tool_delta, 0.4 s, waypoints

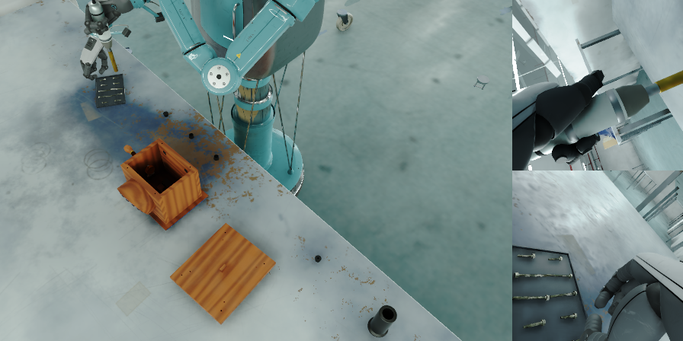R -533 1003 1139, -3 100 -3, -56 -4 -83, 3, tips 18 34 106, 18 60 108, 6 43 73. L -395 656 876, -31 37 -87, 95 9 -30, 0, tips 64 -96 78, 21 -30 76, 5 -29 64. Base. Camera 1042, 1 80 59, 100 -1 0

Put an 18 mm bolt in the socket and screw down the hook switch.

R500500501500500501501t500500500i500500500m500500501 L504498499500501500500t501501501i500499492m500495494 B500500500
